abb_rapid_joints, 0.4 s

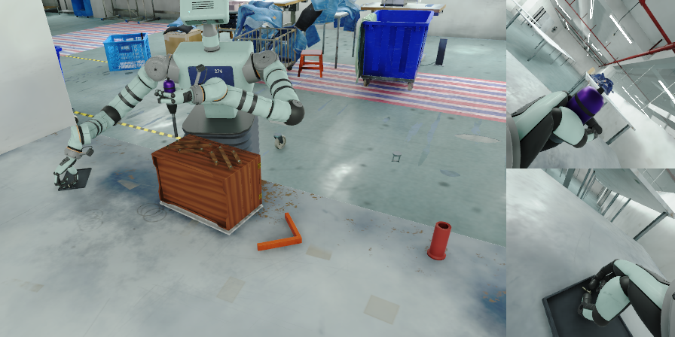R joints 22 50 0 93 49 -87 83, 544 -484 0, 10 10 -99, 71 -71 0, 4, tips 15 28 90, 15 51 91, 6 37 62. L joints 71 38 -43 111 33 -36 150, 549 -80 369, 1 -100 8, -100 -1 3, 0, tips 11 -38 97, 17 -26 97, 5 -37 69. Torso joints 180. Base. Camera 1683 390 750, -86 -13 -49, -13 99 -4
T_ROB_R: MoveAbsJ [21.6,50.0,0.1,93.1,49.5,-86.9,83.2], vmax, fine, tool0;
T_ROB_R: g_MoveTo 3.9;
T_ROB_R: Set_thumb [14.7,27.5,90.2];
T_ROB_R: Set_index [15.1,51.3,91.4];
T_ROB_R: Set_middle [5.7,36.9,62.3];
T_ROB_L: MoveAbsJ [71.4,38.5,-42.8,110.8,33.0,-36.2,149.6], vmax, fine, tool0;
T_ROB_L: g_MoveTo 0.0;
T_ROB_L: Set_thumb [10.9,-37.9,96.7];
T_ROB_L: Set_index [17.1,-26.4,97.3];
T_ROB_L: Set_middle [4.8,-36.7,68.8];
Set_torso [179.8];
Set_base [0.0,0.0,0.0];

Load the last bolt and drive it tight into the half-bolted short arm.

T_ROB_R: MoveAbsJ [21.6,49.9,-0.1,92.8,49.3,-86.6,83.1], vmax, fine, tool0;
T_ROB_R: g_MoveTo 0.0;
T_ROB_R: Set_thumb [15.7,33.6,88.0];
T_ROB_R: Set_index [16.1,46.3,89.3];
T_ROB_R: Set_middle [5.7,36.9,59.3];
T_ROB_L: MoveAbsJ [71.7,38.6,-42.9,110.7,33.3,-36.4,149.6], vmax, fine, tool0;
T_ROB_L: Set_thumb [25.0,-52.8,90.1];
T_ROB_L: Set_index [20.9,-8.3,82.2];
T_ROB_L: Set_middle [5.1,-36.3,62.0];
Set_base [0.0,-0.1,0.0];
